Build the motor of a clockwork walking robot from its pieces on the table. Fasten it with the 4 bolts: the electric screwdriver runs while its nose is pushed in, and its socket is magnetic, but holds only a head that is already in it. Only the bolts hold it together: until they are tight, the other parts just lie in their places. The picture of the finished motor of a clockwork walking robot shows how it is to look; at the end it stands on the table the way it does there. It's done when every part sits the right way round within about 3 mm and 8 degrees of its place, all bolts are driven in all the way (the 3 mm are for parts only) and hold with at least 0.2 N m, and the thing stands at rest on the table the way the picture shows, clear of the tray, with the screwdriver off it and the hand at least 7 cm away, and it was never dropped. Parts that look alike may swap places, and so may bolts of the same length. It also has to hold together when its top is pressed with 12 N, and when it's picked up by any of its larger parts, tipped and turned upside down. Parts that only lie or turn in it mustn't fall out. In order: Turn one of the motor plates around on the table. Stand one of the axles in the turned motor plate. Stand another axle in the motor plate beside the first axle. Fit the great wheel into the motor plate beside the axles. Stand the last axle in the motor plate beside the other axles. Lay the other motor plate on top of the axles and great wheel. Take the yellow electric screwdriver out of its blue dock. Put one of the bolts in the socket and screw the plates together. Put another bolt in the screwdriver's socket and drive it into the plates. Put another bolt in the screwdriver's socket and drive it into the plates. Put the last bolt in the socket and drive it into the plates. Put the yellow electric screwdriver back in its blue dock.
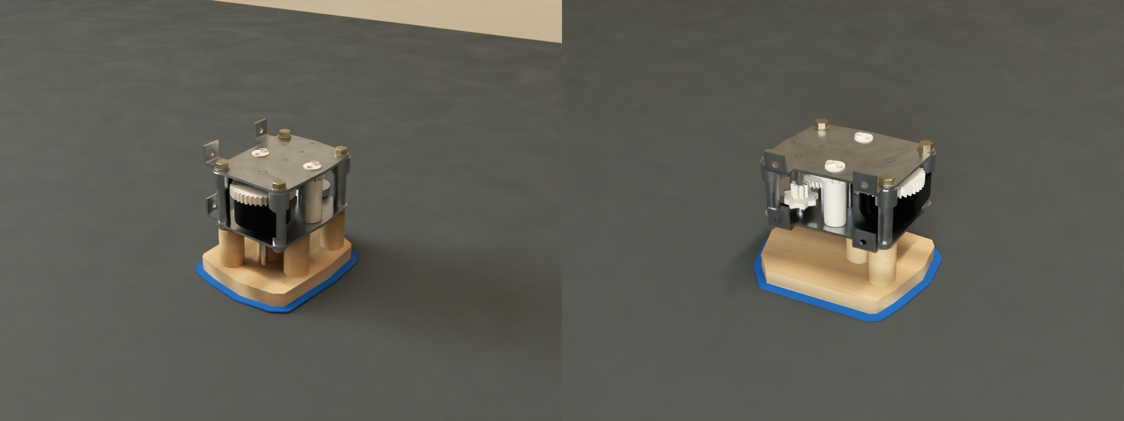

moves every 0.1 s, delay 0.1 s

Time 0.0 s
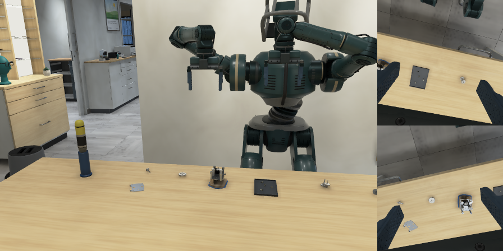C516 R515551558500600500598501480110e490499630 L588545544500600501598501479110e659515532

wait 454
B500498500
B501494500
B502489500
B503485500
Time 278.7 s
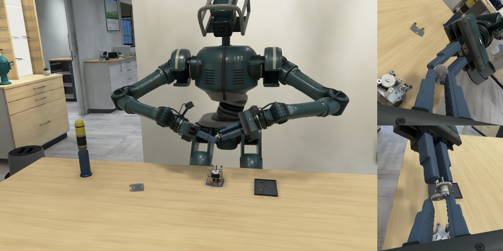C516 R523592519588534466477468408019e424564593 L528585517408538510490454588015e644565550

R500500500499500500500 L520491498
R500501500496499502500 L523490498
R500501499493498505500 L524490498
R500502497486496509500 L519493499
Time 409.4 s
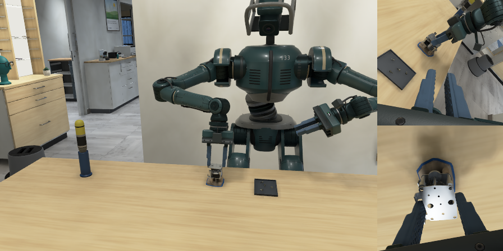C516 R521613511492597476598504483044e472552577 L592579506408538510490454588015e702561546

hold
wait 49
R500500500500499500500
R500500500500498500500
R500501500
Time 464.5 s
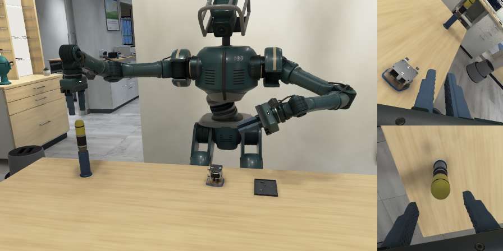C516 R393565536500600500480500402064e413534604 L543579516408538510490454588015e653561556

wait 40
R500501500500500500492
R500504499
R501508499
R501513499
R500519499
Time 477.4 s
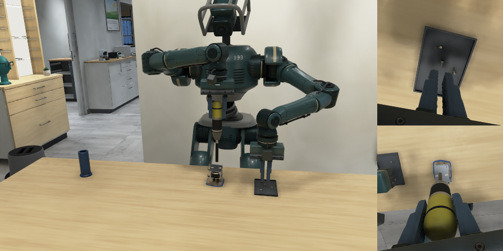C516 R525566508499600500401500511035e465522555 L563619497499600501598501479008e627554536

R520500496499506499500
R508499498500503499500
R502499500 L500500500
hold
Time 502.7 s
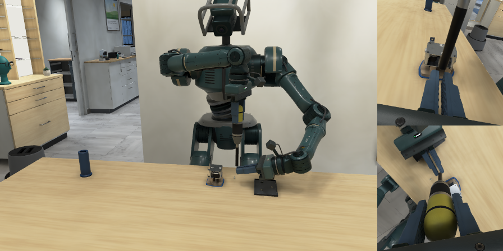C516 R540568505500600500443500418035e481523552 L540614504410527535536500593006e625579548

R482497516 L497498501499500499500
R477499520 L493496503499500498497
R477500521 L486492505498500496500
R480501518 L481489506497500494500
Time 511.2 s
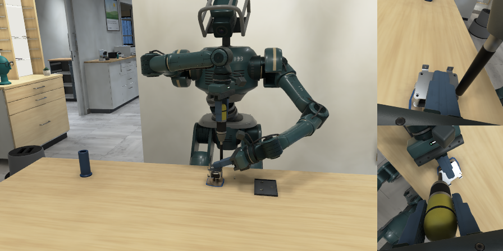C516 R527570516500600500443500418035e464524555 L520612511415541533536501593000e622577544

R500504500
R500503500
hold
R500501499
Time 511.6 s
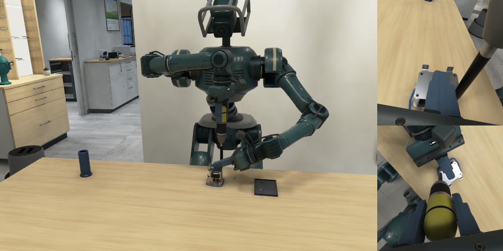C516 R527572516500600499443500418035e464525555 L521612511415541533536501593000e622577544

R500501499
R500501500
hold
R499500501
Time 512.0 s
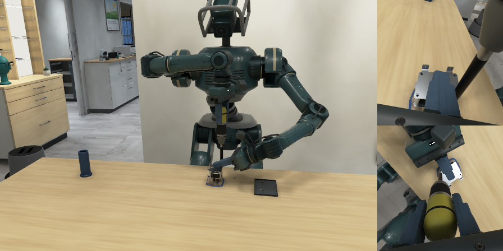C516 R527573516500600500443500418035e464525555 L521612511415541533536501593000e622577544

R499501501
R499501501
R499501500
hold
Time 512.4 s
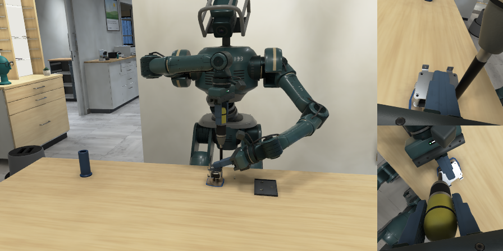C516 R527574517500600500443500418035e463526555 L521612511415541533536501593000e622577544

R500500500
R501501500
R502501500
R502501500
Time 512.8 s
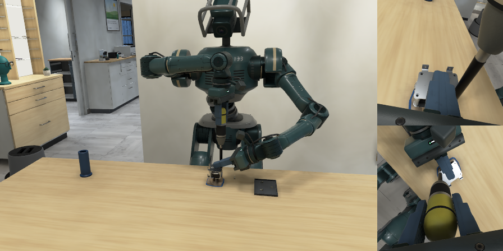C516 R527574517500600500443500418035e464525555 L521612511415541533536501593000e622577544

hold
hold
R500500500
hold
R499500499
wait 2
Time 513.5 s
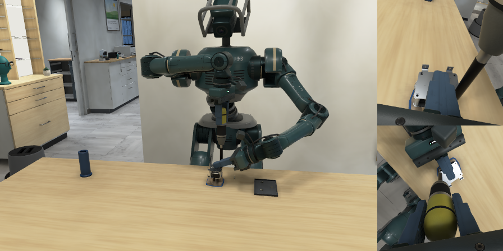C516 R527574516500600500443500418035e463526555 L521612511415541533536501593000e622577544

R500500500
Re501505499
hold
hold
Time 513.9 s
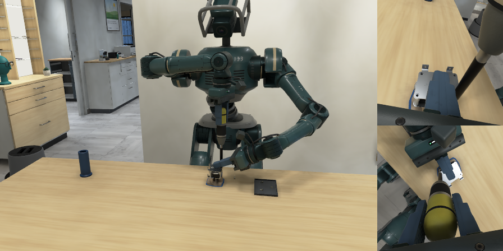C516 R527574517500600500443500418035e464527555 L521612511415541533536501593000e622577544

hold
R500499500
R500500500
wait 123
R500497500
R500494500
R500488499
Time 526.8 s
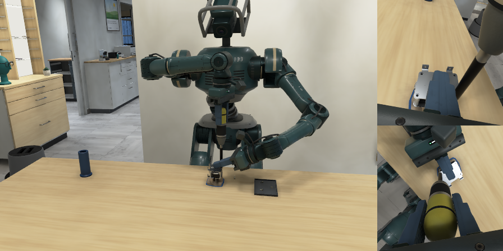C516 R527574517500600500443500418035e463527555 L521612511415541533536501593000e622577544

R499484500
R494484501
R487487502
R479492504 L503499499
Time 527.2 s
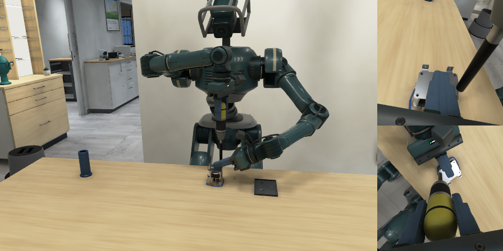C516 R526568517500600500443500418035e463524555 L521612511415541533536501593000e622577544

R473496505 L507495497
R469498506 L514489494
R469498506 L519484492499501500500
R471499506 L520482494497501497500
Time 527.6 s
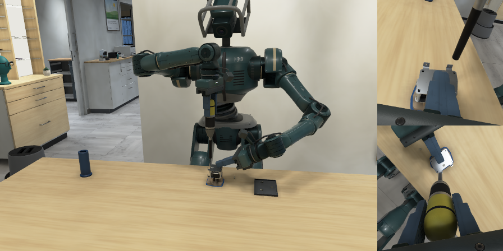C516 R514566519501600499443500418035e451524561 L525609509415541533536501593000e625574544

R473499505 L516482497494502494500
R479499504 L511485502491503491500
R487499502 L507487504488505488500
R494499501 L505488505487506487500
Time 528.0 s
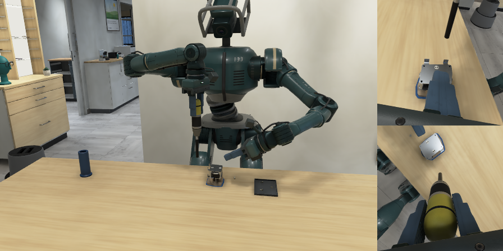C516 R504566521501600500443500418035e444525565 L531602509421553530540507591000e631566542

L505489505487506486500
L505492505487506486500e500475492
L505493505488506486500
L505496505489507487500
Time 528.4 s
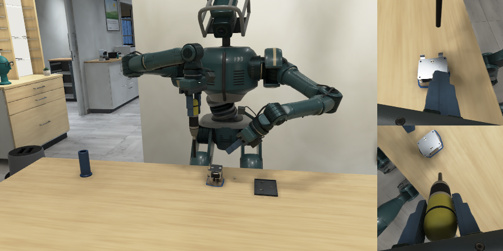C516 R503566521500600500443500418035e443525565 L532598511434571525549515586000e631559539

L504498505490507487500
R500499500 L504500504490507487500
L504502504491507487500
L504505504492507487500
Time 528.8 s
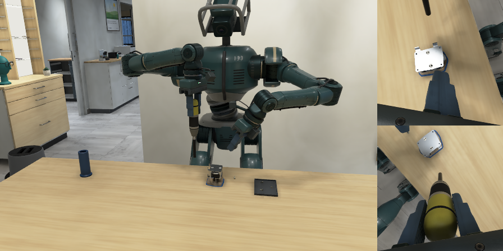C516 R503566521500600500443500418035e443524565 L534597513451585518560518578000e629551536

L504507504492507487500
L505510504492508487500
L505512504493508487500
L505514504493507487500
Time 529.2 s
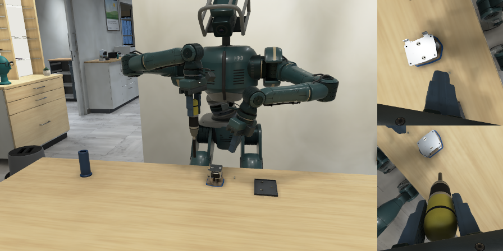C516 R503566521500600500443500418035e443524565 L536600515470595512571514569000e624548533

L504516504493507488500
L504518504494507489500
L504519503496507489500
L503518503497505491500
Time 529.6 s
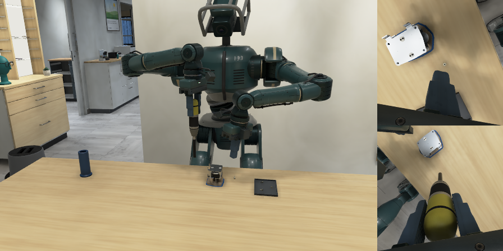C516 R503566521500600500443500418035e443524565 L538608517490599503581506558000e616547531

L502517502497503493500
L501514501498502496500
L501512501
L501509501
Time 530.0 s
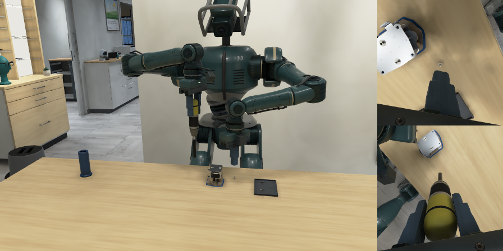C516 R503566521500600500443500418035e443524565 L538614517499600500584501555000e612548530

L501506500
L500503500
hold
hold
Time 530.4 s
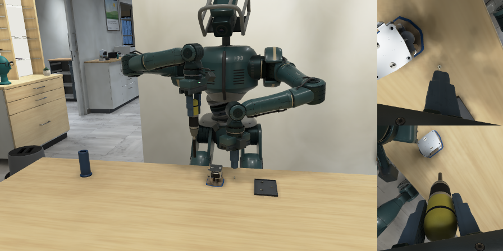C516 R503566521500600500443500418035e443524565 L539617517499600500584501554000e612550531

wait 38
L500501501
L499504502
L497508504
L495513506
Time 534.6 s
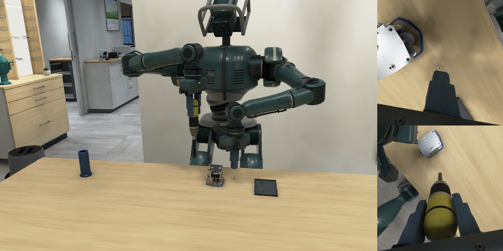C516 R503566521500600500443500418035e443524565 L538618518499600500584501554000e612550531

L495516506
L497516504
L500513501
L502509500
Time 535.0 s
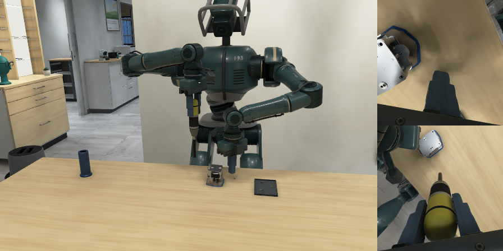C516 R503566521500600500443500418035e443524565 L537624520499600500584500554000e610554531

L502504497
L503501496
L503499495
L503499496
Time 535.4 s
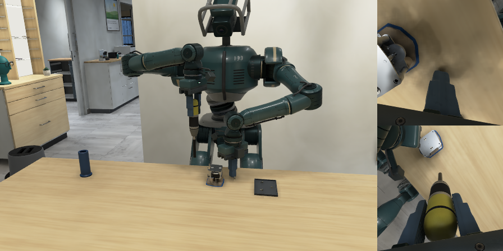C516 R503566521500600500443500418035e443524565 L538626519499600500584501554000e611554531

L503498496
L503497496
L503494495
L503492496
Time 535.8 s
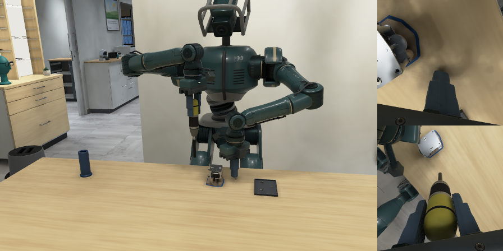C516 R503566521500600500443500418035e443524565 L539625517499600500584501554000e611554531

L504490495500500500509
L505490493
L505492493
L504494495
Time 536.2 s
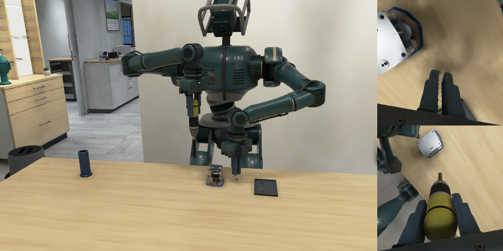C516 R503566521500600500443500418035e443524565 L541621514499600500584501554008e614551531

L502497497
hold
hold
L500500500
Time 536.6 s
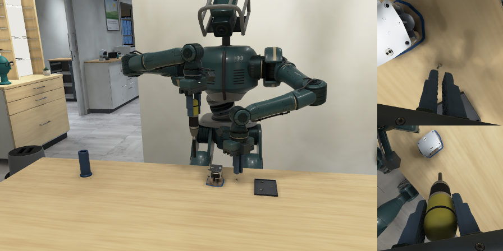C516 R503566521500600500443500418035e443524565 L541620513499600500584501554008e614551531

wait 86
L500500500500501500500
L500502499500504500500
L500504499500509500500
L499508498500515500500
L499511496500519500500
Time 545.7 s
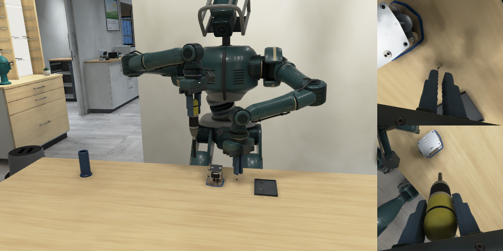C516 R503566521500600500443500418035e443524565 L541621513499600500589501546008e613551531

L499512496500518500500
L500511497500514500500
L500509499500507500500
L500507500500503500500
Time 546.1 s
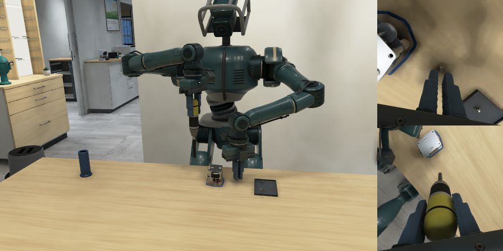C516 R503566521500600500443500418035e443524565 L541626511499600501597500526008e612553531

L500505500
L500503500
hold
L500501500500499500497
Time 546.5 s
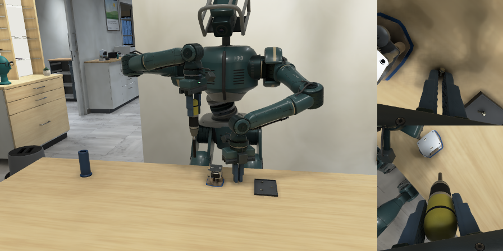C516 R503566521500600500443500418035e443524565 L541628511499600501597500523008e611554531

hold
hold
L500501500500500500497
hold
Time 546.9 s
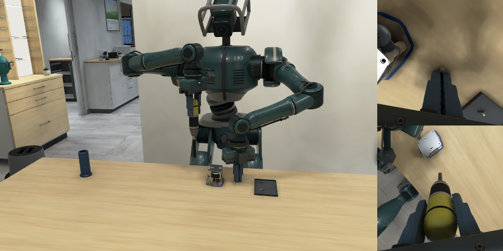C516 R503566521500600500443500418035e443524565 L541628511499600501597500524002e611554531

hold
L500501500500500500505
hold
hold
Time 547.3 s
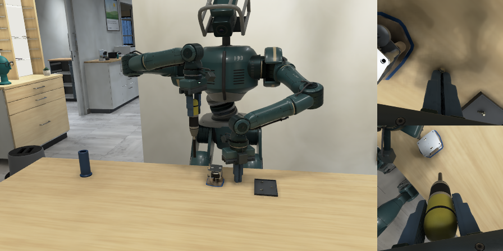C516 R503566521500600500443500418035e443524565 L541628511499600500597500524002e611554531

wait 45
L500499500
L500497500
L500491500
L500486500500499501500
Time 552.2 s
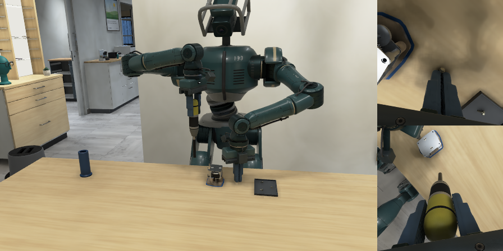C516 R503566521500600500443500418035e443524565 L541626511499600500597500524002e612553531

L501483499501497504500
L502482498503494508500
R503499499 L502483496506491511500
R506499498 L502483496507489514500
